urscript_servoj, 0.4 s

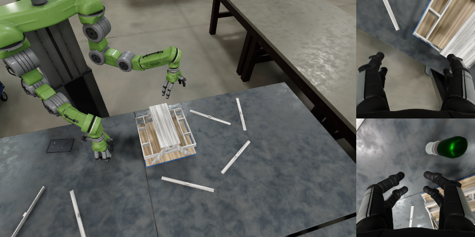R joints -7 -12 75 47 123 144 3, 508 -145 938, 0 1 -100, -61 80 1, 40, tips 18 -30 147, 18 25 147, -18 25 147, -18 -26 147. L joints 28 -11 83 44 68 -157 129, 459 400 989, 0 0 -100, 0 -100 0, 126, tips 18 74 147, 18 -74 147, -18 -74 147, -18 74 147. Torso joints 738. Base. Camera 1148 -278 1909, -43 45 -78, 72 70 0
servoj([-0.1185, -0.2041, 1.3140, 0.8217, 2.1522, 2.5159, 0.0465]) # right
rq_move(175) # right
set_thumb([0.018, -0.030, 0.147]) # right
set_index([0.018, 0.025, 0.147]) # right
set_middle([-0.018, 0.025, 0.147]) # right
set_ring([-0.018, -0.026, 0.147]) # right
servoj([0.4900, -0.1967, 1.4461, 0.7760, 1.1792, -2.7349, 2.2586]) # left
rq_move(0) # left
set_thumb([0.018, 0.074, 0.147]) # left
set_index([0.018, -0.074, 0.147]) # left
set_middle([-0.018, -0.074, 0.147]) # left
set_ring([-0.018, 0.074, 0.147]) # left
set_torso([0.738])
set_base([0.000, 0.000, 0.0000])

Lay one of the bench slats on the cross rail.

servoj([0.0750, -0.0796, 1.1796, 0.7409, 2.2785, 2.3302, -0.2379]) # right
rq_move(255) # right
set_thumb([0.018, -0.010, 0.140]) # right
set_index([0.018, -0.005, 0.135]) # right
set_middle([-0.018, -0.005, 0.135]) # right
set_ring([-0.018, 0.004, 0.135]) # right
set_base([0.000, 0.000, 0.0002])
